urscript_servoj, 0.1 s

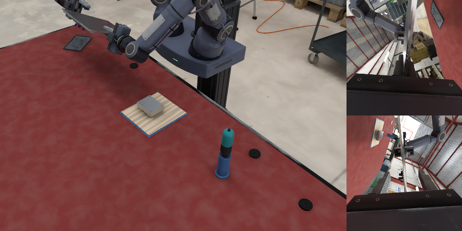R joints 37 39 16 86 52 93 -68, 480 -209 234, 0 100 1, -50 -1 87, 65. L joints 5 41 8 101 74 70 101, 479 -21 235, 1 -100 0, 50 0 -87, 4. Torso joints 431. Base. Camera 1035 1109 872, -47 -58 -67, -78 62 0
servoj([0.6516, 0.6820, 0.2716, 1.5040, 0.9043, 1.6276, -1.1838]) # right
rq_move(104) # right
servoj([0.0956, 0.7125, 0.1408, 1.7578, 1.2952, 1.2192, 1.7701]) # left
rq_move(246) # left
set_torso([0.431])
set_base([0.000, 0.000, 0.0000])

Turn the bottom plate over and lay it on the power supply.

servoj([0.6185, 0.6755, 0.2852, 1.5523, 0.9240, 1.5651, -1.1982]) # right
rq_move(168) # right
servoj([0.1008, 0.7176, 0.1456, 1.7583, 1.3044, 1.2286, 1.7603]) # left
rq_move(255) # left
set_base([0.000, 0.000, -0.0001])
